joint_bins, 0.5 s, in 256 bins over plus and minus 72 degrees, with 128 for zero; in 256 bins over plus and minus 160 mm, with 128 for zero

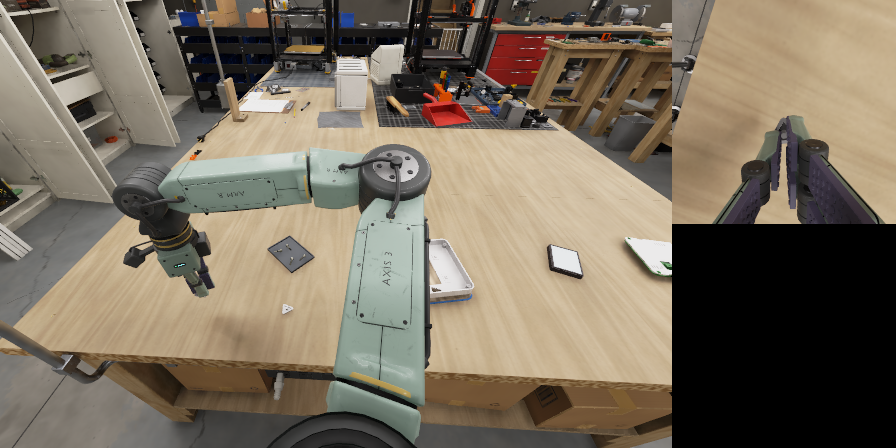R joints 16 106 -88 112 -75 86 -19, 567 302 79, 0 1 -100, 91 42 1, 4. Torso joints 581. Base. Camera 240 4 558, 75 3 -66, 5 -100 0

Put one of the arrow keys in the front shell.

162 125 135 147 127 130 99 3 128 128 128 128
